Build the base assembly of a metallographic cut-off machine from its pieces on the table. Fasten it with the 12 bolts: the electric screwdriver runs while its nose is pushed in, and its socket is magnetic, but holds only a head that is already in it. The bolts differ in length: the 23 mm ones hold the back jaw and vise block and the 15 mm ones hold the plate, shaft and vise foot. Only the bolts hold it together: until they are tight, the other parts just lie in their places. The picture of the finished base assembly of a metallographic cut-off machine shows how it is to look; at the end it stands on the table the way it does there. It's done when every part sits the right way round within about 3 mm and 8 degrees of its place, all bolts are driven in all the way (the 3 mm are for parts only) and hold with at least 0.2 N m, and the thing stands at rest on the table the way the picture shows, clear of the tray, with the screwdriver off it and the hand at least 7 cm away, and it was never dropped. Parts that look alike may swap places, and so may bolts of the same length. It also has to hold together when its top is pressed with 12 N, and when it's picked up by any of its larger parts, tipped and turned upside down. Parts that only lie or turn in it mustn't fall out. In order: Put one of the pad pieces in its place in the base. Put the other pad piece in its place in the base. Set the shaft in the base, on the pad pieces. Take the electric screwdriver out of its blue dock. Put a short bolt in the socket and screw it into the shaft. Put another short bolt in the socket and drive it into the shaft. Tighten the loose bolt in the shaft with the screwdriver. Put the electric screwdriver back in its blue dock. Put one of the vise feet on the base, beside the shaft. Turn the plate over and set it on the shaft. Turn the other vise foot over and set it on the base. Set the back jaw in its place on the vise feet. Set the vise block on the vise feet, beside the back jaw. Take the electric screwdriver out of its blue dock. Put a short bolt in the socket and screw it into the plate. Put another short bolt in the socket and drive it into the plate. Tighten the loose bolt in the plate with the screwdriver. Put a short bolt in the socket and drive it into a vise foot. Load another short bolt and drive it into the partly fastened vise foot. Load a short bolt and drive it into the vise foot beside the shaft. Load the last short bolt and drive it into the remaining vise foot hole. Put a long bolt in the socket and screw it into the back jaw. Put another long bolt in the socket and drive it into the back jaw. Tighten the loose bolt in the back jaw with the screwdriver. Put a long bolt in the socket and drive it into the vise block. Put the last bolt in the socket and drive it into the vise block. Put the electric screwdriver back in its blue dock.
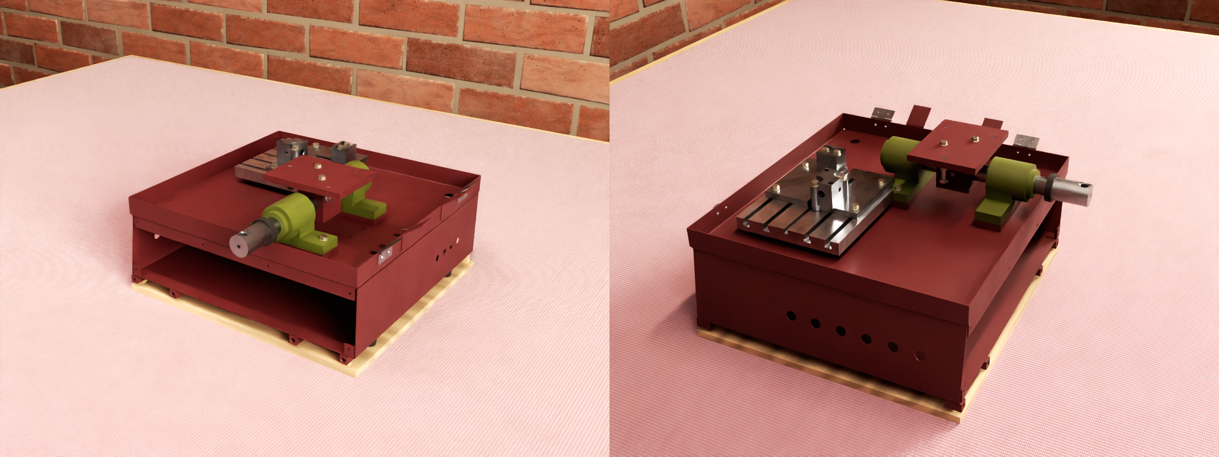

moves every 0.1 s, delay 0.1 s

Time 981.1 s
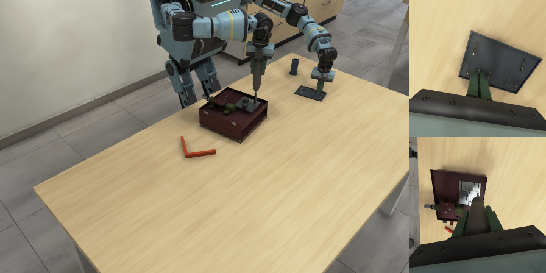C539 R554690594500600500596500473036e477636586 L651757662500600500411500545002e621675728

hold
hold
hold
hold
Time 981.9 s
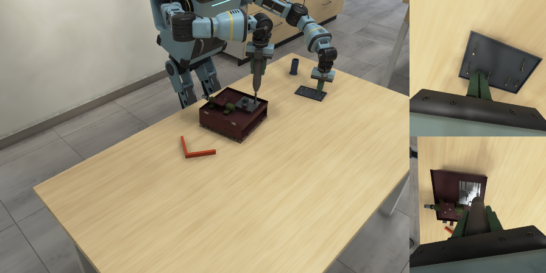C539 R554691594501600500596499473036e477637586 L651757662500600500411500545002e621675728

hold
hold
hold
hold
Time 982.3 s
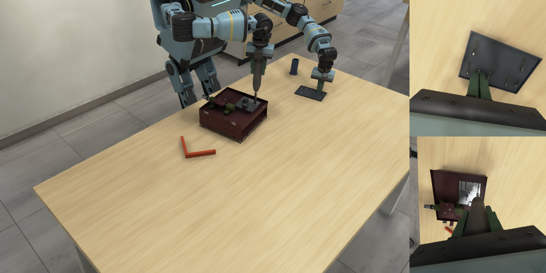C539 R554691594501600500596499473036e477637586 L651757662500600500411500545002e621675728

hold
hold
hold
hold
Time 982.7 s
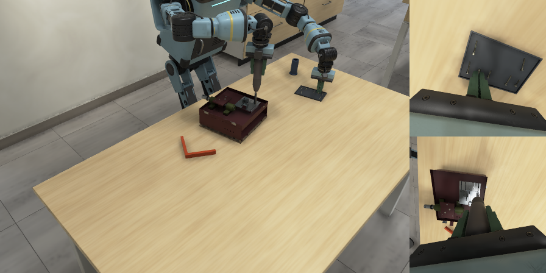C539 R554691594501600500596499473036e477637586 L651757662500600500411500545002e621675728

hold
hold
hold
hold
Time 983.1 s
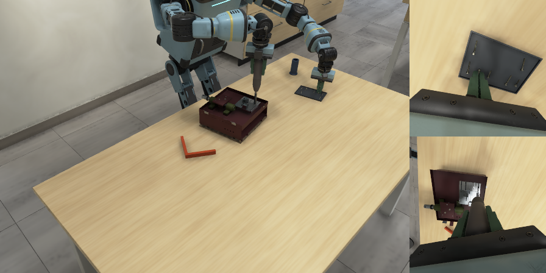C539 R554691594501600500596499473036e477637586 L651757662500600500411500545002e621675728

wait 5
L500499500
L500491499
R501502500 L498480497498501501500
L486470494494502506500
R500503500 L472468491490503511500
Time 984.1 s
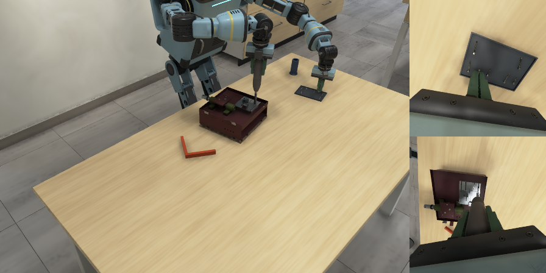C539 R554691594500600500596500473036e478637586 L650752661499600499411500545002e623673730

L460472486485505515500
L451478483481506519500
R500503500 L448482481479506520500
L447482481478506520500
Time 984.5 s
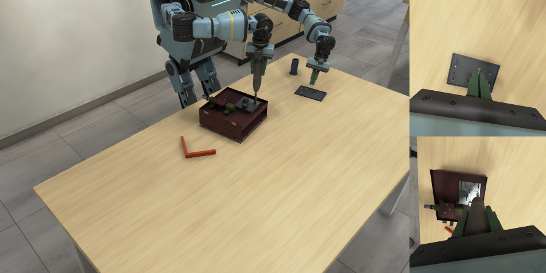C539 R554691594500600500596500473036e478637586 L634740656478595479415492552002e626672740

L446482482477506519500e497517520
R500502500 L447482482476505519500
L448482483476505518500
R500503500 L449482484476504518500
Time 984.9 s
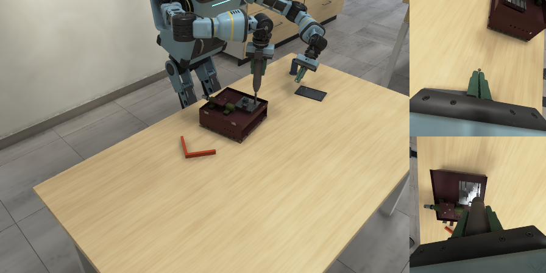C539 R554691594500600500596500473036e478637586 L611732648452574453422489562002e625679749

L448481484476504518500
L448480485476503517500
R501502500 L452480486477502516500
L458481487478502515500
